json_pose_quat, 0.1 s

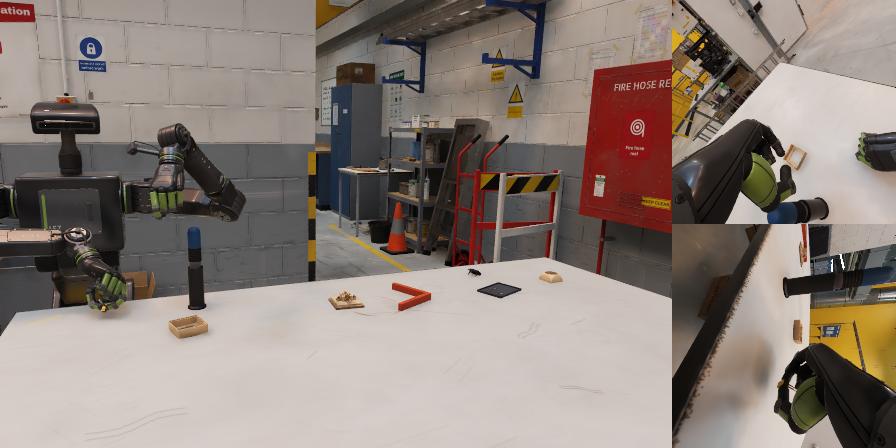R 493 106 21, 66 -20 -72, 37 92 8, 0, tips 18 38 106, 19 56 107, 6 45 64, -10 42 57, -22 41 52. L 508 256 242, 0 0 -100, -97 26 0, 5, tips 18 -32 106, 18 -62 108, 7 -44 74, -10 -40 66, -21 -39 60. Base. Camera 1763 234 468, -92 35 -19, 35 94 1
{"right": {"position": [0.493, 0.106, 0.021], "rotation": [0.372, 0.192, 0.908, -0.032], "gripper": 0.000, "thumb": [0.018, 0.038, 0.106], "index": [0.019, 0.056, 0.107], "middle": [0.006, 0.045, 0.064], "ring": [-0.010, 0.042, 0.057], "little": [-0.022, 0.041, 0.052]}, "left": {"position": [0.508, 0.256, 0.242], "rotation": [0.000, -0.610, 0.792, 0.003], "gripper": 0.005, "thumb": [0.018, -0.032, 0.106], "index": [0.018, -0.062, 0.108], "middle": [0.007, -0.044, 0.074], "ring": [-0.010, -0.040, 0.066], "little": [-0.021, -0.039, 0.060]}, "base": [0.000, 0.000, 0.000]}

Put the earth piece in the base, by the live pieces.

{"right": {"position": [0.485, 0.105, 0.022], "rotation": [0.439, 0.173, 0.881, -0.049], "thumb": [0.018, 0.041, 0.104], "index": [0.020, 0.053, 0.106], "middle": [0.006, 0.045, 0.063], "ring": [-0.010, 0.042, 0.056], "little": [-0.021, 0.041, 0.052]}}
